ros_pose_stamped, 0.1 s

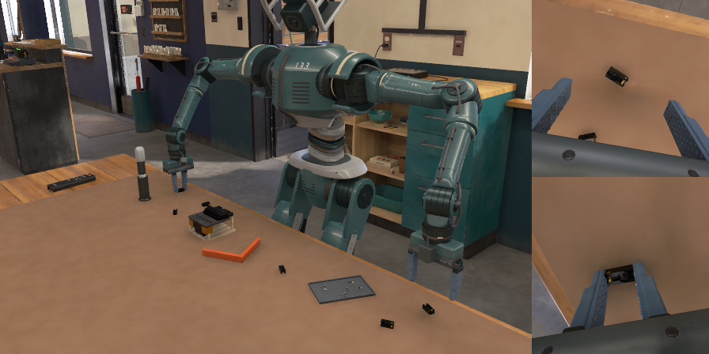R 268 -485 16, 0 0 -100, 100 -2 0, 28. L 249 639 74, 0 0 -100, 0 100 0, 99. Base. Camera 1211 1233 722, -59 -74 -33, -77 63 -3
right_pose: {position: {x: 0.2683, y: -0.4851, z: 0.0158}, orientation: {x: 0.714, y: 0.700, z: -0.001, w: 0.000}}
right_gripper: {position: 0.0284}
left_pose: {position: {x: 0.2495, y: 0.6392, z: 0.0742}, orientation: {x: -0.001, y: -1.000, z: 0.002, w: 0.001}}
left_gripper: {position: 0.0993}
base: {forward: 0.0000, left: 0.0000, turn_left: 0.000}

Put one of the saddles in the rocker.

right_pose: {position: {x: 0.2682, y: -0.4846, z: 0.0236}, orientation: {x: 0.714, y: 0.700, z: -0.001, w: 0.001}}
right_gripper: {position: 0.0000}
left_pose: {position: {x: 0.2496, y: 0.6382, z: 0.0727}, orientation: {x: -0.028, y: -1.000, z: 0.002, w: 0.001}}
left_gripper: {position: 0.0638}
base: {forward: 0.0001, left: 0.0000, turn_left: 0.000}
